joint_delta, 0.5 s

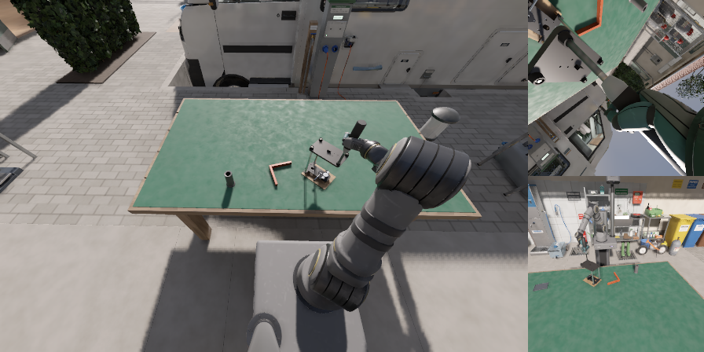R joints 27 22 -11 115 -72 -63 -49, 554 -174 328, 95 -29 -15, 27 95 -14, 0, tips 30 53 87, 16 29 62, 5 28 61. Torso joints 597. Base. Head 1 55. Camera 11 160 799, 58 1 -82, 2 -100 0

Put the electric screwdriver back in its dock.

R498475498495483510529500t498511493i501510482m501510486 B500500500
